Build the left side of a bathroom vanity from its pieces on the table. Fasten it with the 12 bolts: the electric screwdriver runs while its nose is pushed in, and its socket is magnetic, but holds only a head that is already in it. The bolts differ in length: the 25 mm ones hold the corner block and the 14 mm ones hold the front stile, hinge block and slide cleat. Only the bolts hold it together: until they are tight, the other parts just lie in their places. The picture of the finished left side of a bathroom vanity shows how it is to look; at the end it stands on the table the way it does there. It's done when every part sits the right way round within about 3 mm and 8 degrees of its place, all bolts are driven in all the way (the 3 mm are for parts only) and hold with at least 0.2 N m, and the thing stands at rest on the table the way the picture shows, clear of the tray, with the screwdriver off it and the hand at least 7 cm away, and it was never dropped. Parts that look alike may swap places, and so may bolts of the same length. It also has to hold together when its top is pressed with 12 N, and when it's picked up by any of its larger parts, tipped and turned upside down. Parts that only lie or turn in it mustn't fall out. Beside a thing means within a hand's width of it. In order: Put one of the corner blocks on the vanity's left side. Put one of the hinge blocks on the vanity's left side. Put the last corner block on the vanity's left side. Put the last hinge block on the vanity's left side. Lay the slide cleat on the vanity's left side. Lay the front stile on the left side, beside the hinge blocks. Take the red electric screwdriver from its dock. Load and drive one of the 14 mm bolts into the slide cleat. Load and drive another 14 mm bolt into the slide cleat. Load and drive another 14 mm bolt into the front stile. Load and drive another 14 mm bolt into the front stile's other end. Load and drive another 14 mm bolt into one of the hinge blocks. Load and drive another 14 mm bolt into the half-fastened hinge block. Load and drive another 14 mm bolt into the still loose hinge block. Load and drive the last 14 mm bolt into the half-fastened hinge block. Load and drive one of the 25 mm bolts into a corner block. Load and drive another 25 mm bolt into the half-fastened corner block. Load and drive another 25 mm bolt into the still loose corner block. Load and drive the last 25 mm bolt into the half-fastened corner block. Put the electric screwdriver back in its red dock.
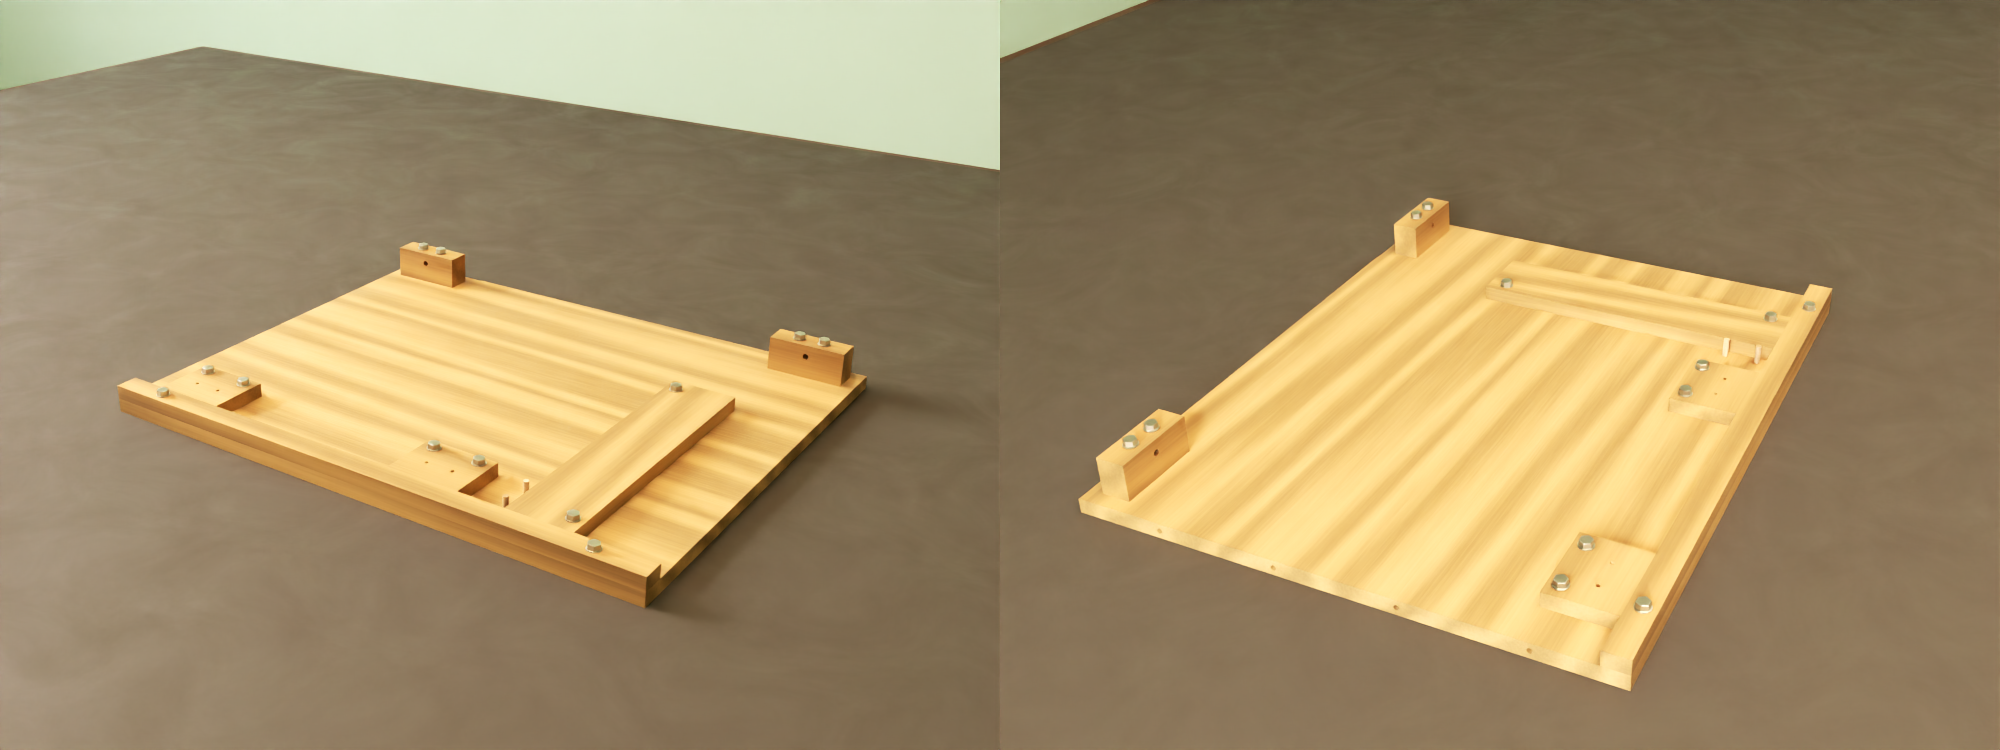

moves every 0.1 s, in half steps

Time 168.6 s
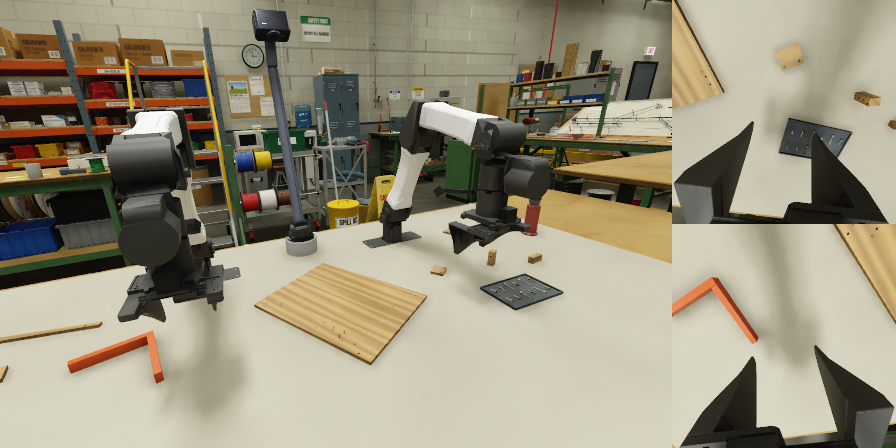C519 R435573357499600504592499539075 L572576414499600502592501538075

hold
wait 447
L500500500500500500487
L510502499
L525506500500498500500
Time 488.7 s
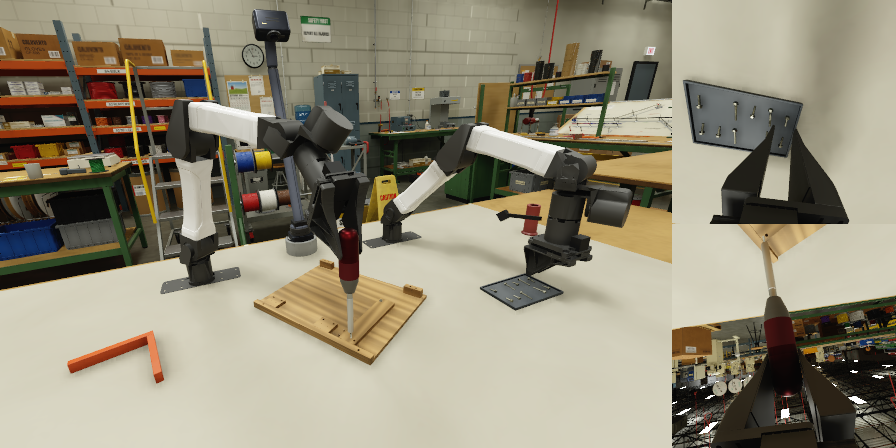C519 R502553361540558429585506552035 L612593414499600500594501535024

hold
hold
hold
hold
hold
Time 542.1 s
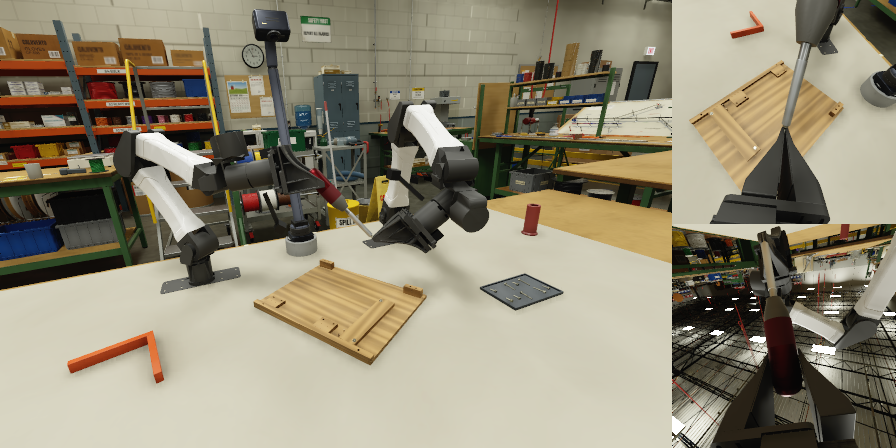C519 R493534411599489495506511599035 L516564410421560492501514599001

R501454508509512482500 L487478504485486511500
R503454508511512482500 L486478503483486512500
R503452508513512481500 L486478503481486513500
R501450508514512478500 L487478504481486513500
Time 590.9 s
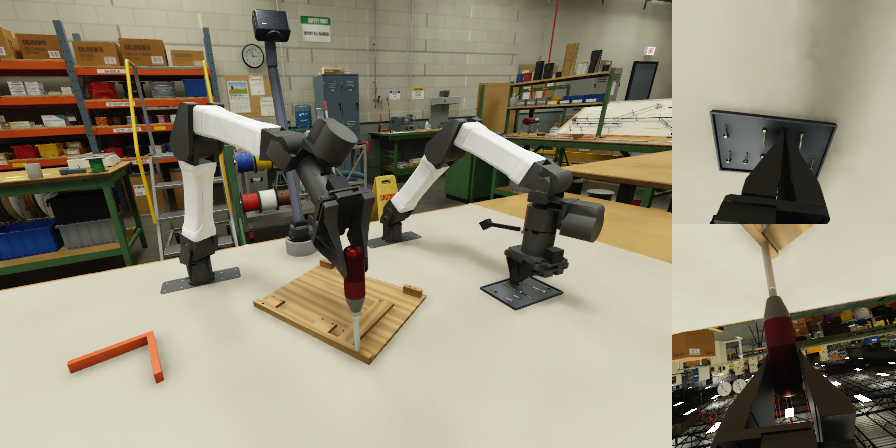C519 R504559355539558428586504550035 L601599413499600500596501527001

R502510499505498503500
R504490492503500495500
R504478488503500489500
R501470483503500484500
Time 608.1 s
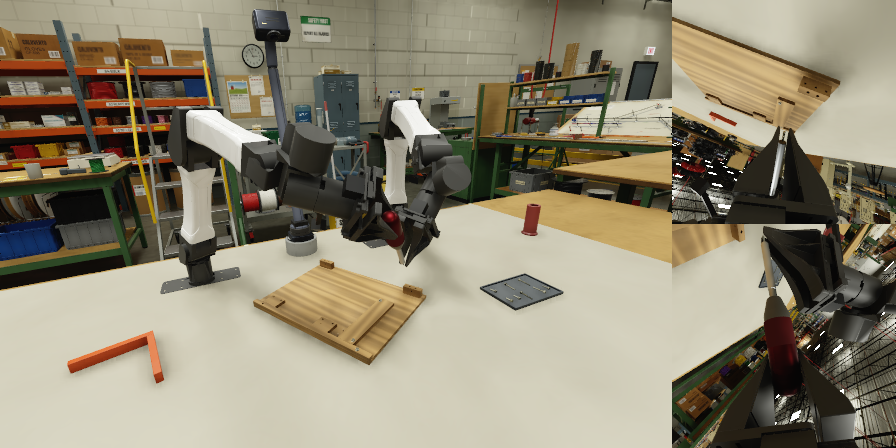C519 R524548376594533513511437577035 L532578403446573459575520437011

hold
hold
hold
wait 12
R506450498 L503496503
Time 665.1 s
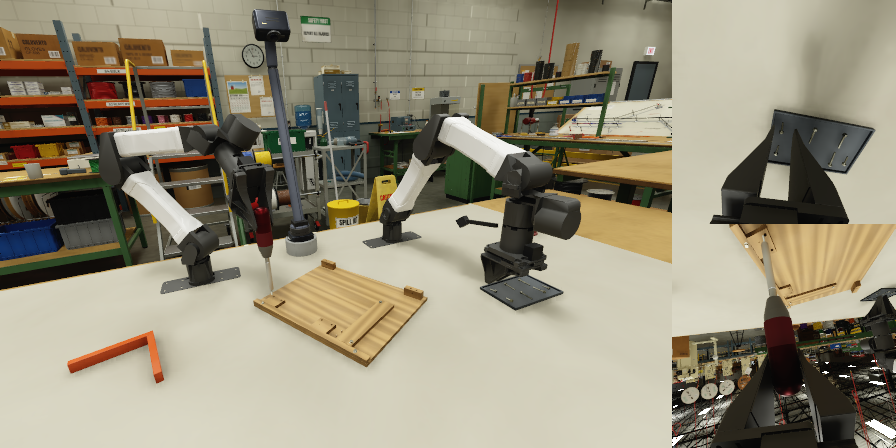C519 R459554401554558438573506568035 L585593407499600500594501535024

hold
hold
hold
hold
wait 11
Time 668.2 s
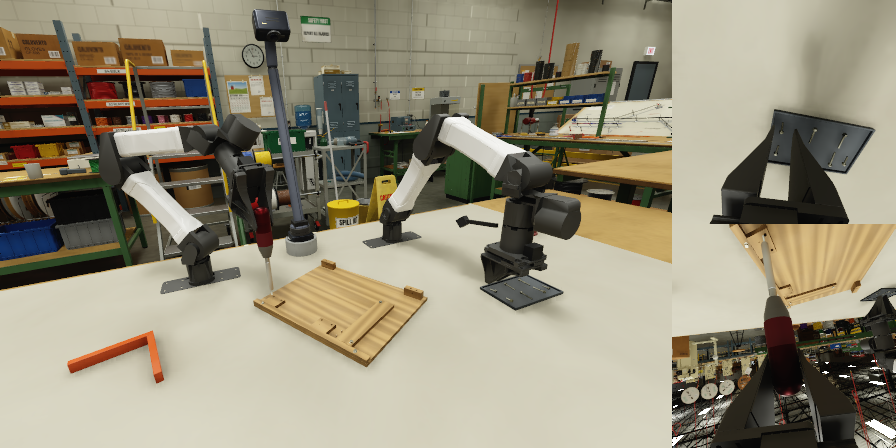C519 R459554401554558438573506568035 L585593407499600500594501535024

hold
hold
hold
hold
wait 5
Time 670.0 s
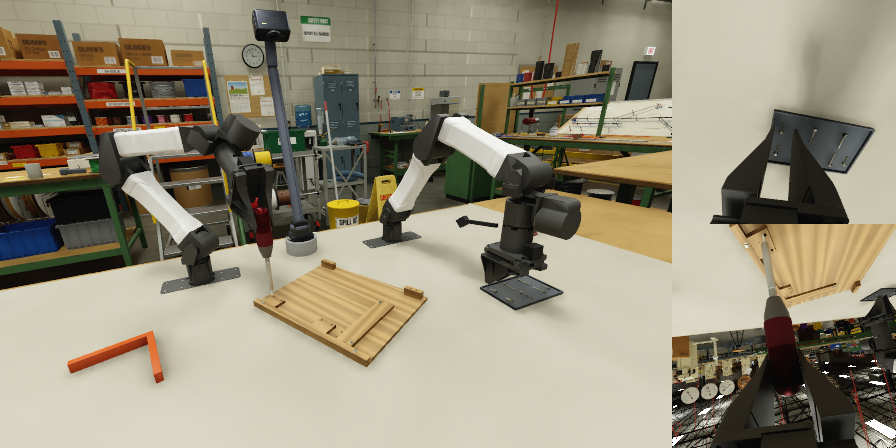C519 R459554401554558438573506568035 L585593407499600500594501535024

hold
hold
hold
hold
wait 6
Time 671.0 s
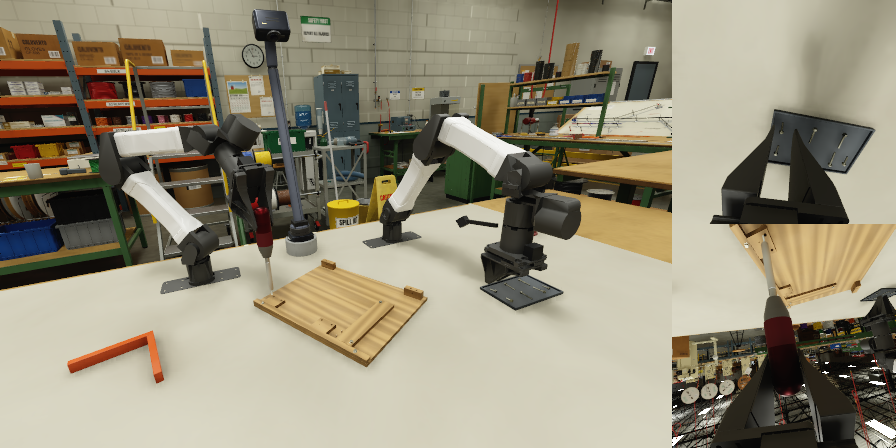C519 R459554401554558438573506568035 L585593407499600500594501535024

hold
hold
hold
hold
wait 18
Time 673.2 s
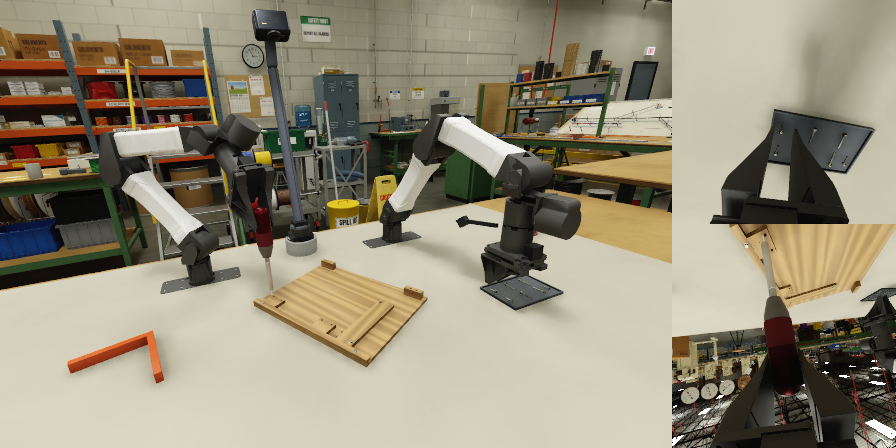C519 R459554401554558438573506568035 L585593407499600500594501535024

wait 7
L501504502502498499489
R518470492 L498512501
R519472494 L497524503501500502500
R519472494 L497528503
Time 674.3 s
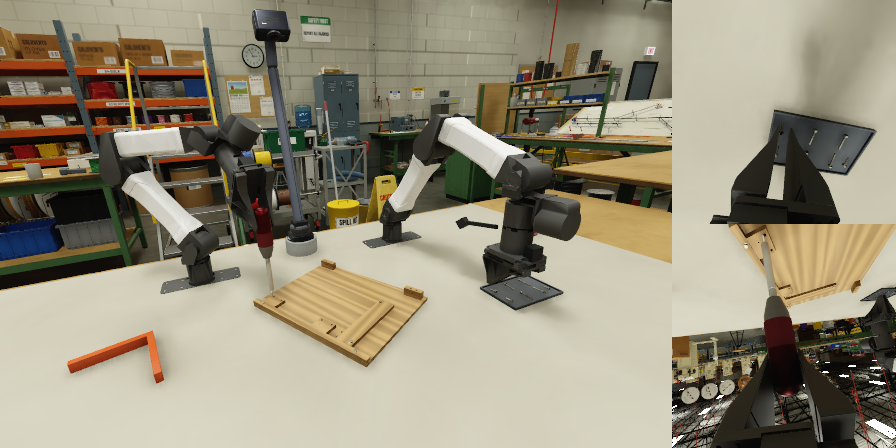C519 R459554401554558438573505568035 L585594407499600500594501535013

R519472494 L496524501
R518472492 L500514500
R518474490
R515474489
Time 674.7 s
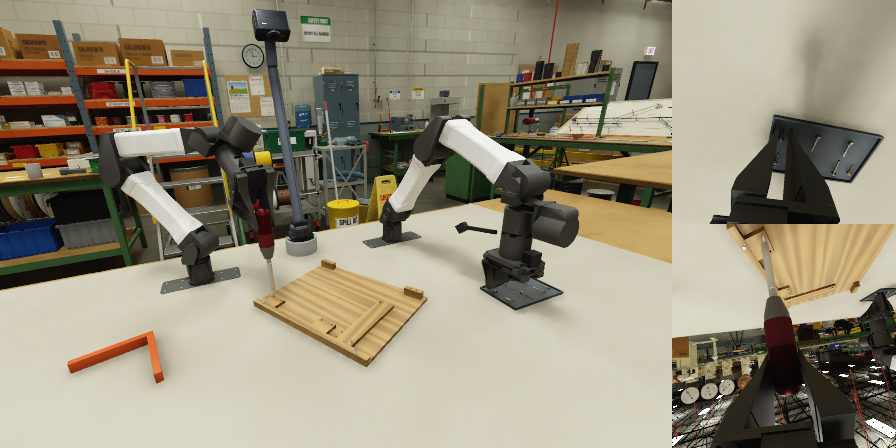C519 R459555401554557438573505569035 L584597407498600500594502535013

R515472489
R517472488
R517474488
R516474491
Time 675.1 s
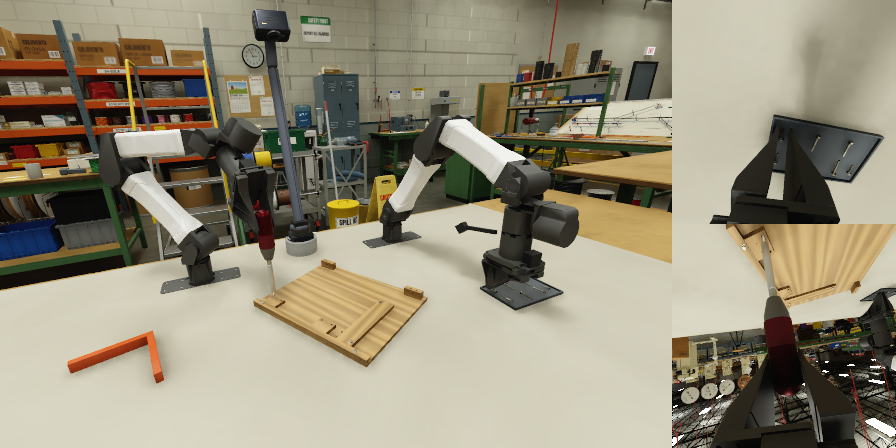C519 R459555401554557438573505568035 L584597407498600500594501535013

R516474491
hold
hold
hold
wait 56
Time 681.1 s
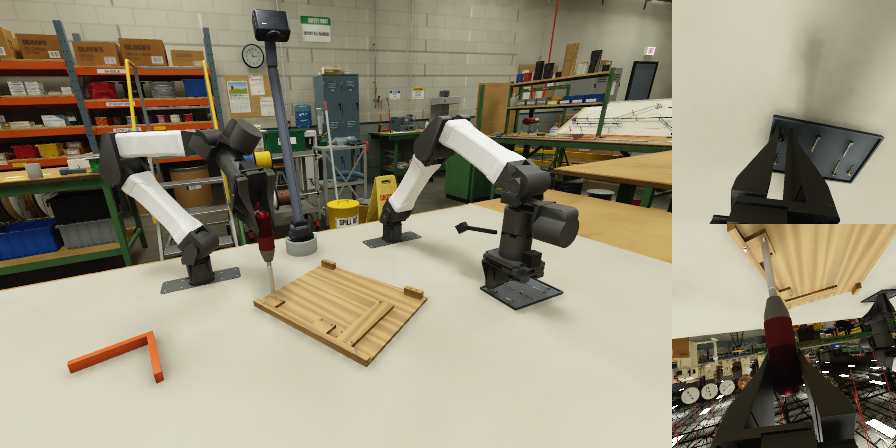C519 R459556401554558438573505568035 L584597407498600500594502535013

R518470492 L497506499502500499495
R519474494
R519478494
R517478494494502487500 L501506497
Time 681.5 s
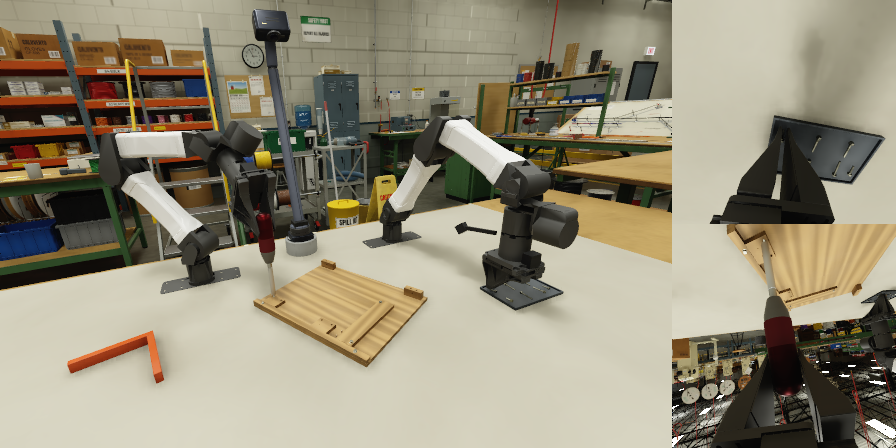C519 R460557401554557438573506568035 L584598407498600501594501535007

R515476495 L499510498
R515480493496502489500 L497512499500500500500
R513486494497502492500 L500512500
R508494497498500494500 L497512499
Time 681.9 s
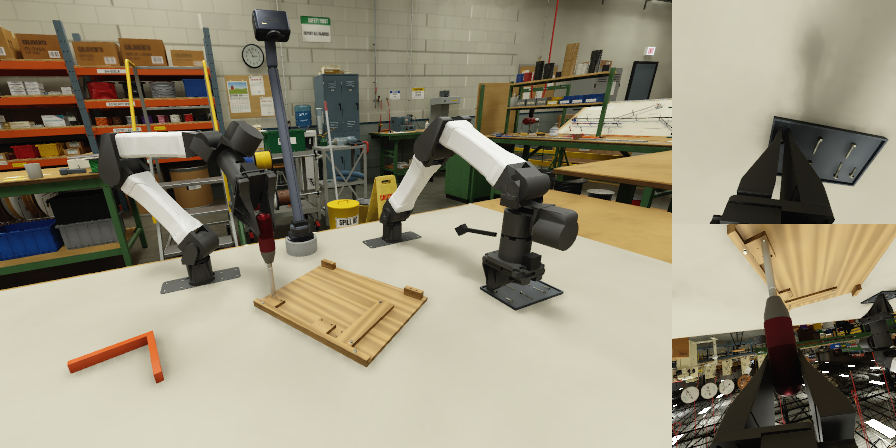C519 R460557401554557438573506569035 L584599407498600500594501535007

R502502499501500497500 L500512500
R497514505503500503500
R492526509506498511500
R483538512508498516500
R476552516511498521500
R465564520513496527500
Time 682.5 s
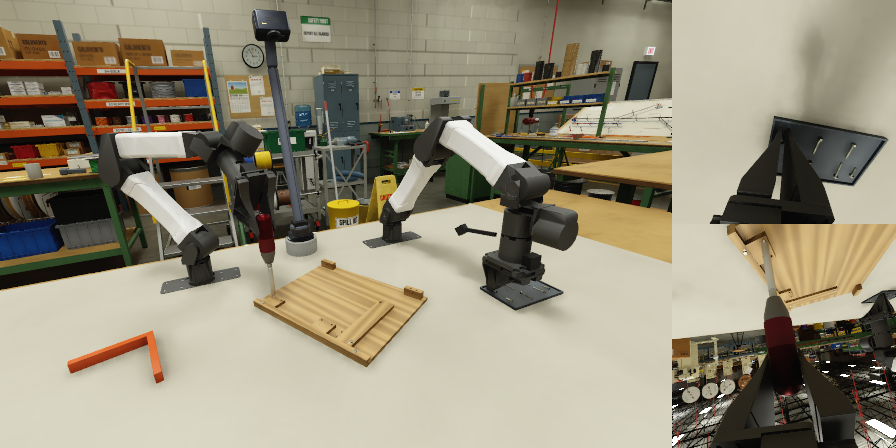C519 R459558401553558438573506568035 L584599407499600500594501535007

R458572525515496533500
R456578527518496536500
R452576527518496534500
hold
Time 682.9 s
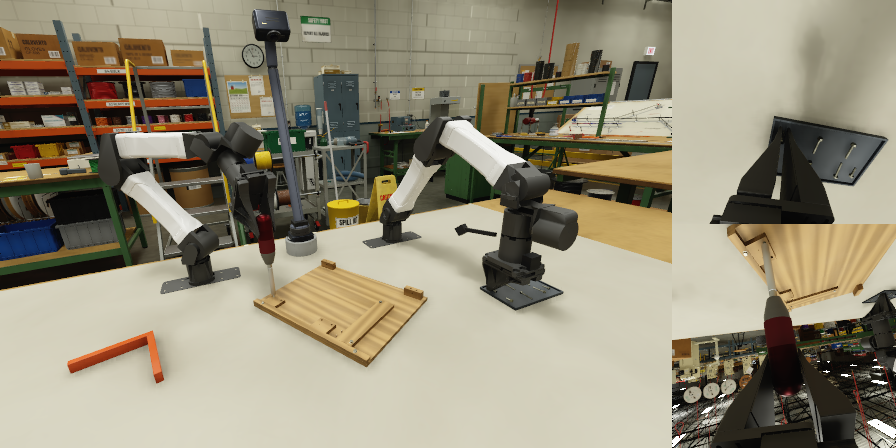C519 R459559401553558438573507568035 L584599407499600500594501535007

hold
R453576528
R453576528518494536500
R453576528
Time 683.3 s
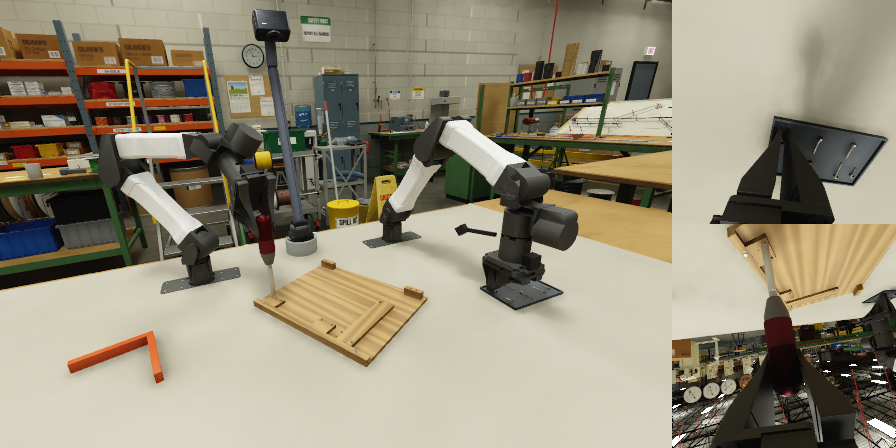C519 R459559401552558438573507568035 L584599407499600500594501535007

R453576530
hold
R451578529
hold
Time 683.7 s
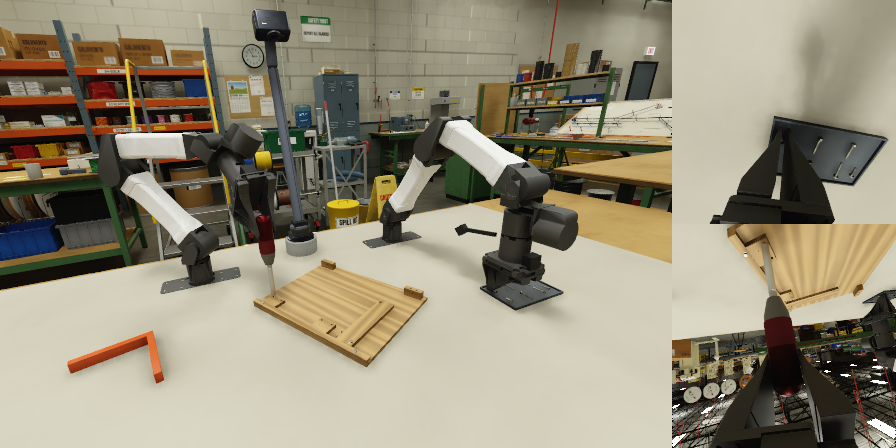C519 R459559401553558438573507568035 L584599407499600500594501535007

R451578529
R451580529
R449580530
R449580530519494538500
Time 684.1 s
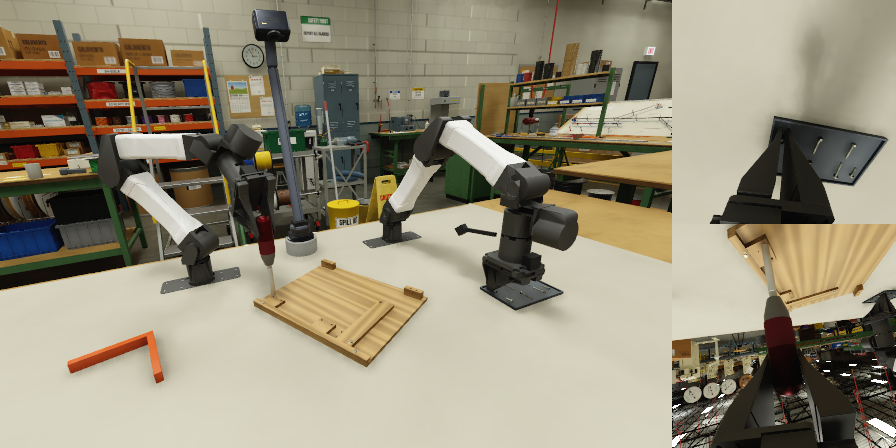C519 R459559401553558438573506568035 L584599407499600500594501535007

hold
R449582532
hold
R447582530
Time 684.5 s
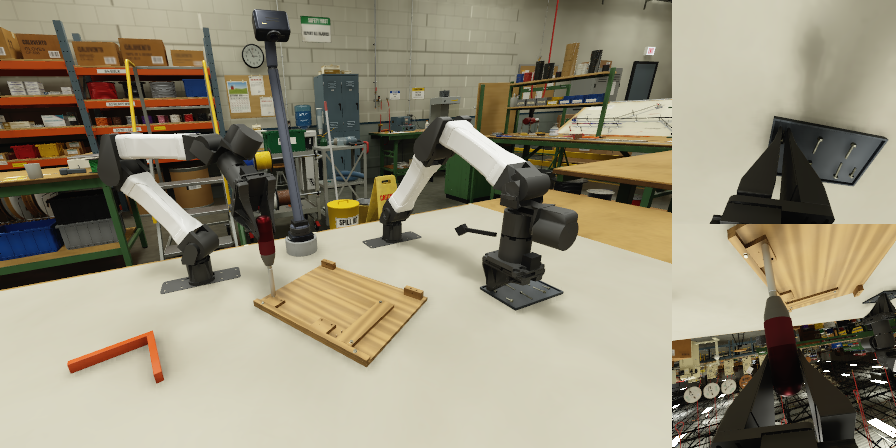C519 R459559401553558438573507568035 L584599407499600500594501535007

R447584530520494540500
hold
R446584533
hold
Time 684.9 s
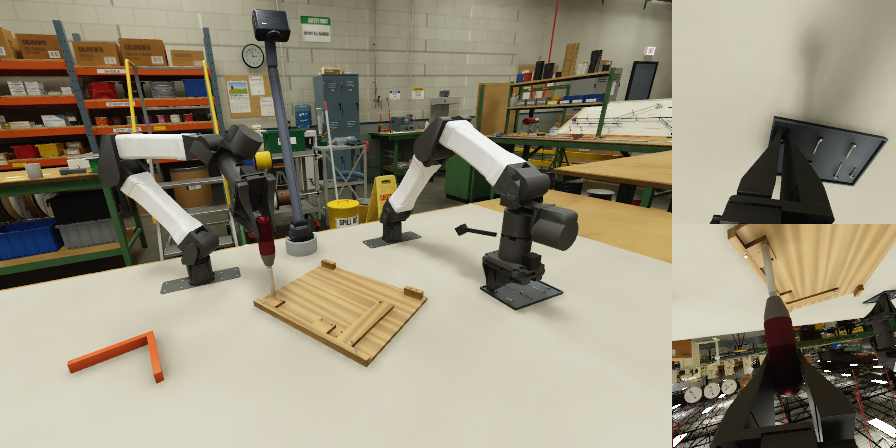C519 R459560401553558438573506568035 L584599407499600500594501535007

R446586533
R444588534520492542500
hold
R441588532
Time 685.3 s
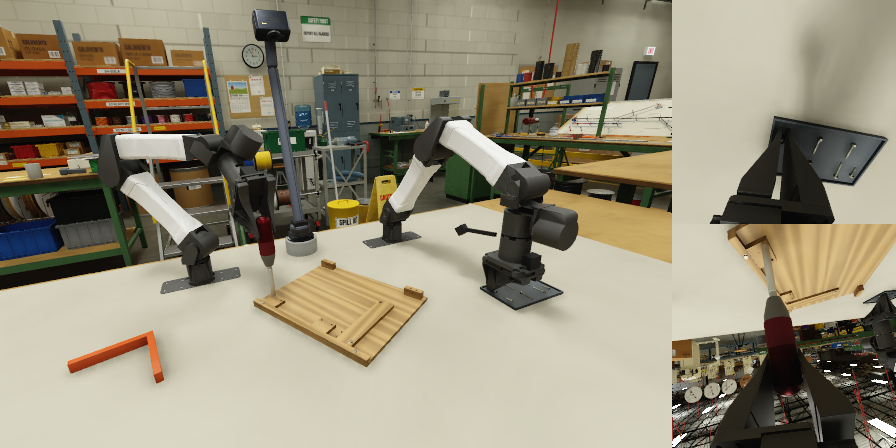C519 R459560401552558438573507568035 L584599407499600500594501535007

R442590534521492544500
R442592536
R440592535
R438594535
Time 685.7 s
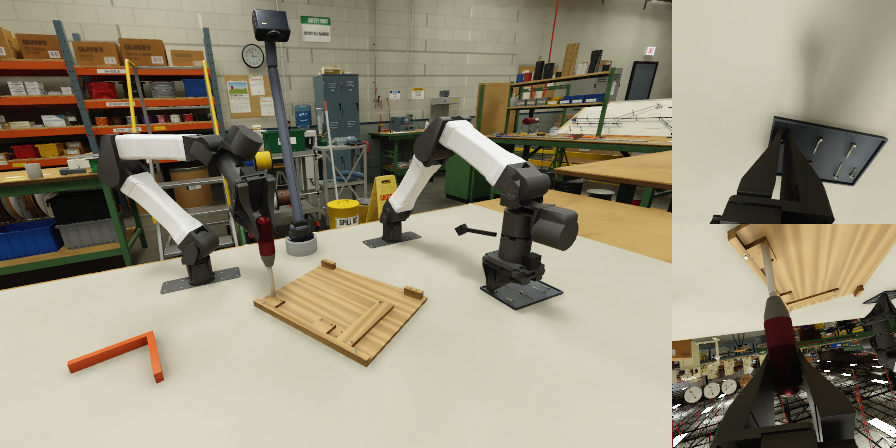C519 R459560401553558438573507568035 L584599407499600500594501535007

R436594536522492546500
R436596536
R436596536524492547500
R434596537
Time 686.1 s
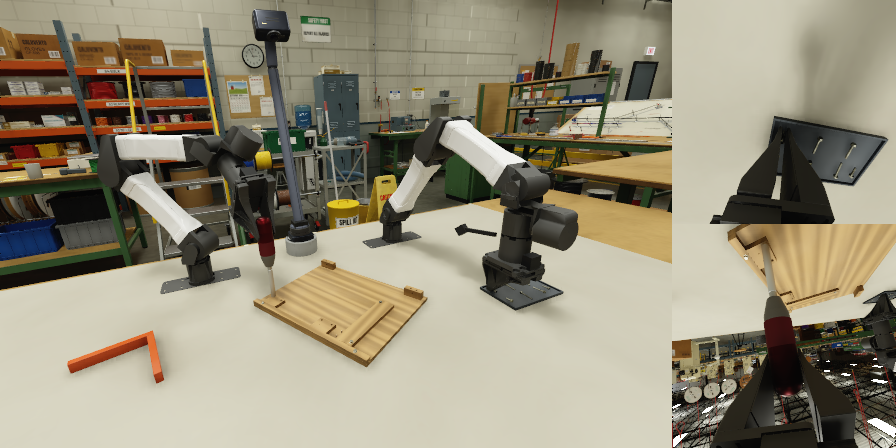C519 R459560401552558438573507568035 L584599407499600500594501535007

R435596539524492547500
hold
hold
hold
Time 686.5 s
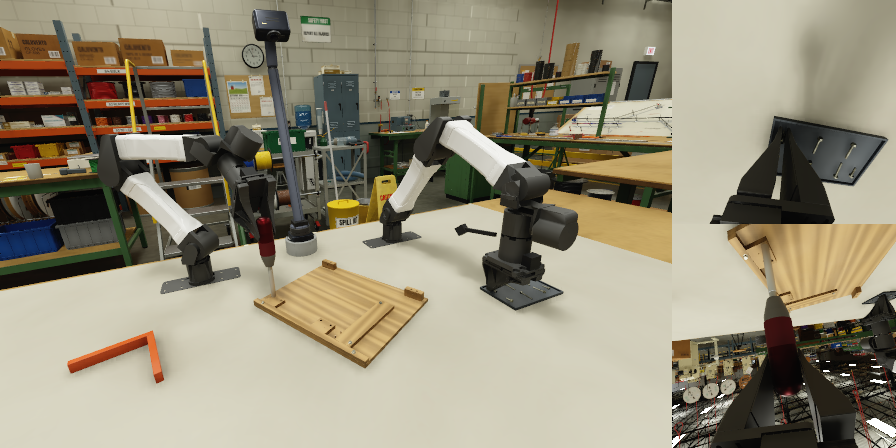C519 R459560401553558438573507568035 L584599407499600500594501535007

hold
hold
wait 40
R438590535522494546500 L498512501501500502493
R458560527518496534500
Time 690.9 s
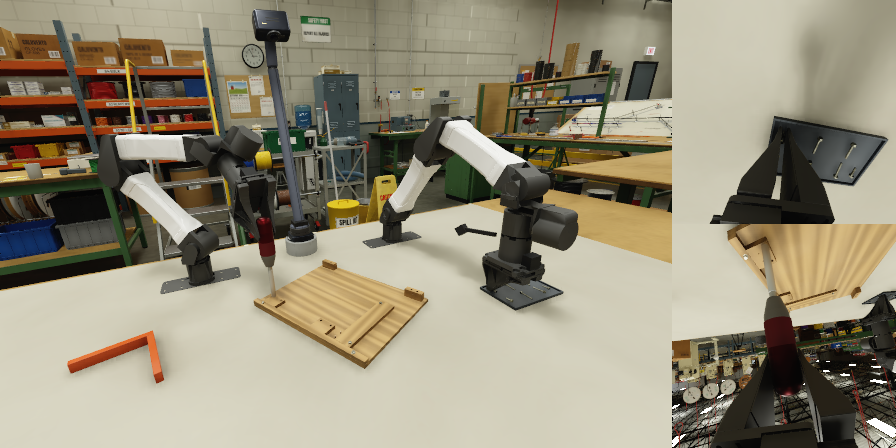C519 R459560401553558438573507569035 L584599407498600500594501535007

R480528515511498521500
R492512509508498512500 L500512500502500499500
R499500503504500505500
R504492499503500497500
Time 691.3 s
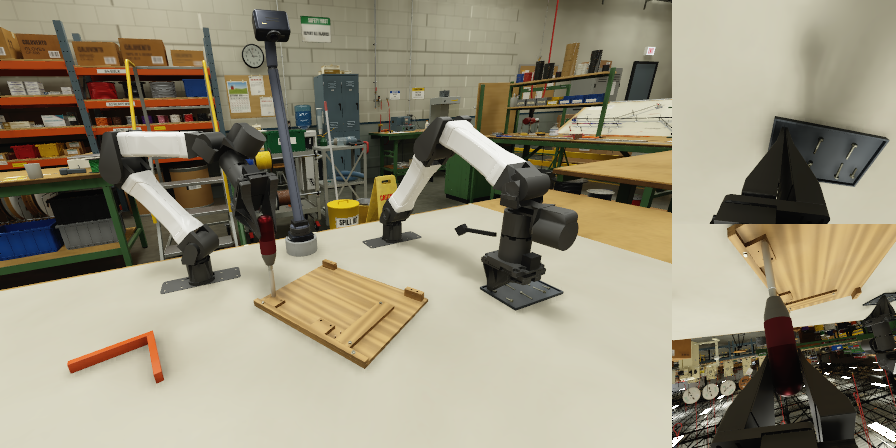C519 R460559401552559438573507568035 L584599407498600500594502535001

R505484490503500491500 L500512500
R505482484506500487500
R505480477508500485500
R503480470513500481500
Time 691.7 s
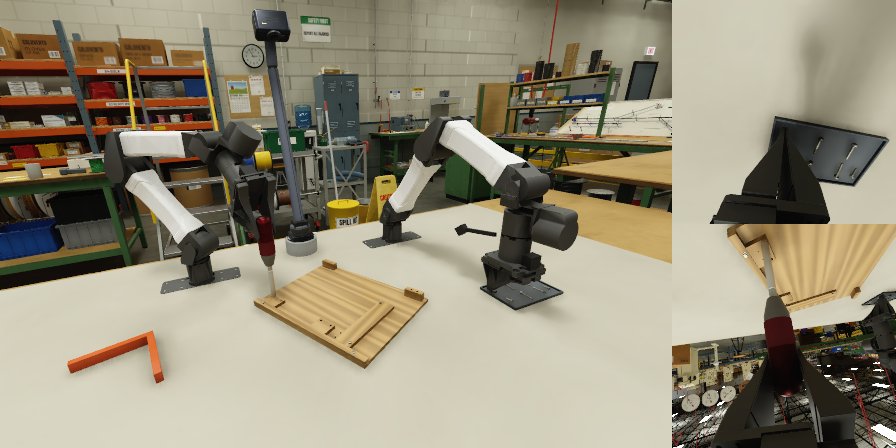C519 R459558399554561441573502568035 L584599407498600500594502535001

R499482460518500479500
R496486455523500480500
R494488456525500479500
R493490454525500479500
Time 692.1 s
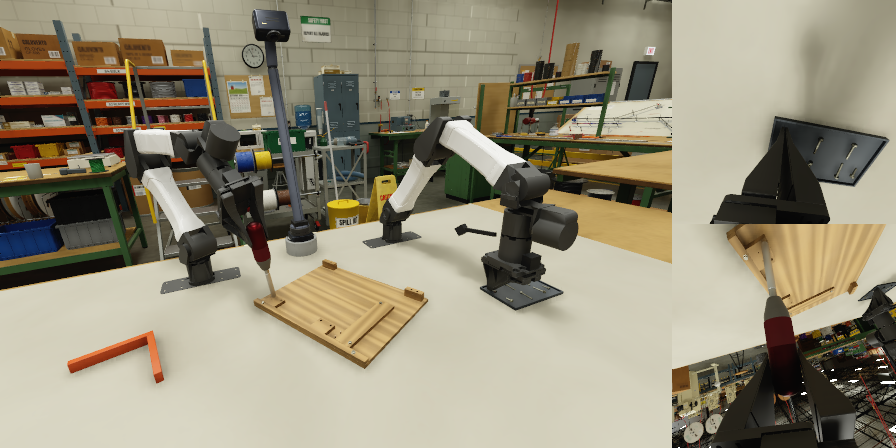C519 R457559394558565451573487567035 L584599407498600500594502535001

R492492452525500479500
R492496450525500479500
R492498452525500479500
R496496455523500480500
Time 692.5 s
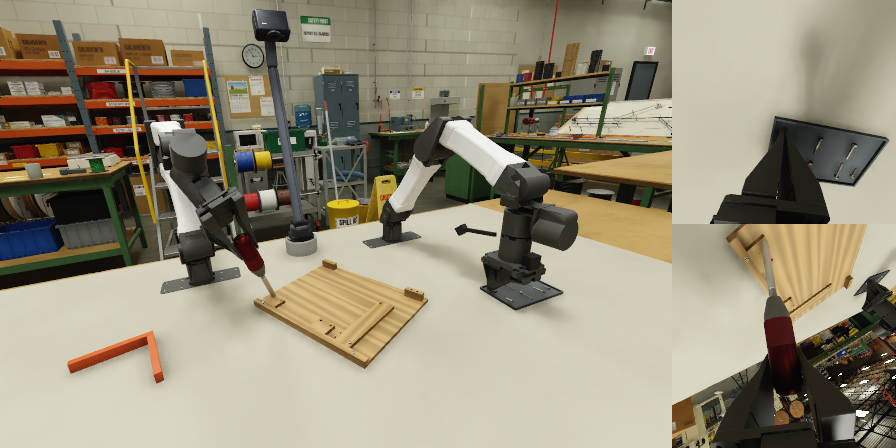C519 R454562386565568466570463561035 L584599407498600500594502535001

R499494458519498481500
R501488466515498480500
R506484473511496482500
R508480480508496480500
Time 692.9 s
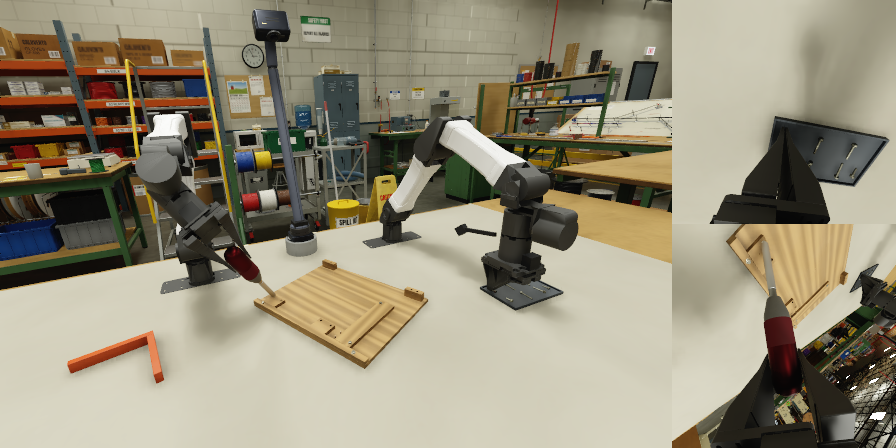C519 R452565381569568477568450554035 L584599407498600500594502535001

R511478482508496480500
R510480486507498483500
R510480486506498485500
R509480491502498487500
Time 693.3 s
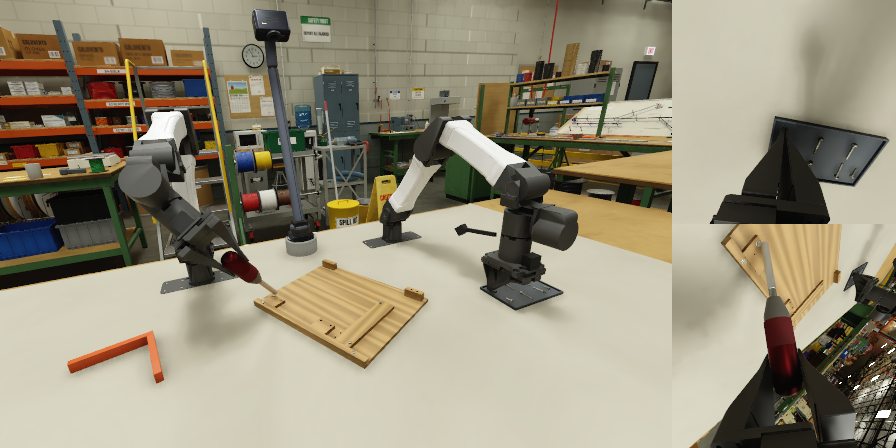C519 R452566379573566482565442549035 L584599407498600500594502535001

hold
hold
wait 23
R515472493 L499500498500500500500
R516466492 L496484495497500499500
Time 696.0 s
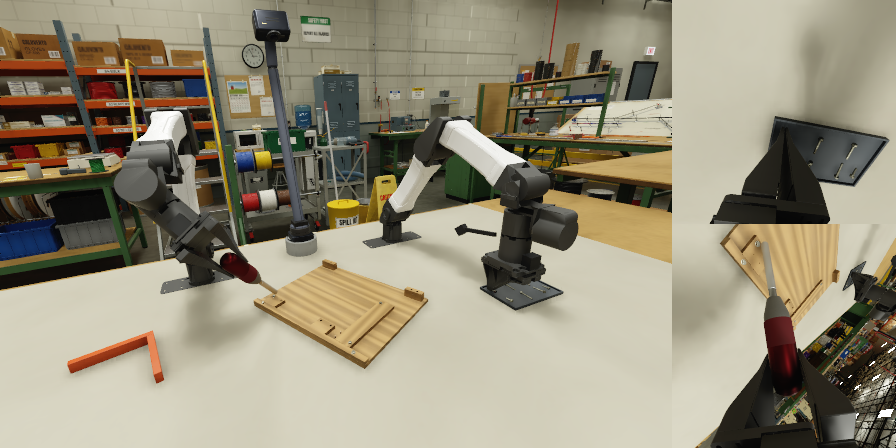C519 R452566379573566483564441549035 L584598407498600500594502534001

R528454484496498493500 L489472491493504498500
R543442477496496493500 L478462484485510494500
R568432465493494492500 L459458478474518492500
R589428458492494490500 L437458470465526491500
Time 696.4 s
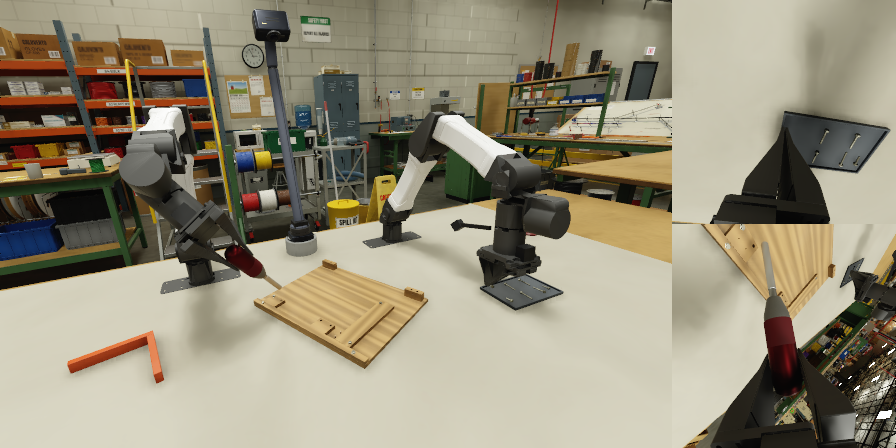C519 R457560375573566483564442550035 L580593404501600492596502529001

R608430458491494491500 L418462468456532489500
R617436465492494490500 L406470472452536489500
R624438473492494488500 L402474484450538489500
R628440480491494486500 L404478496451538491500
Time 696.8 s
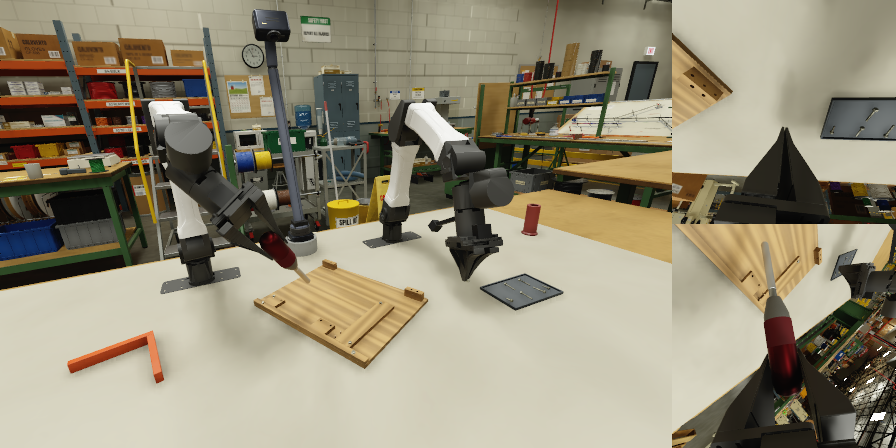C519 R476553369573566484563443553035 L563587399502592462600500506001

R633440489491494484500 L403478507451538491500
R636442497492496484500 L402478516449540492500
R636442503494496481500 L404478522450538496500
R634442510493496479500 L410480528453536497500
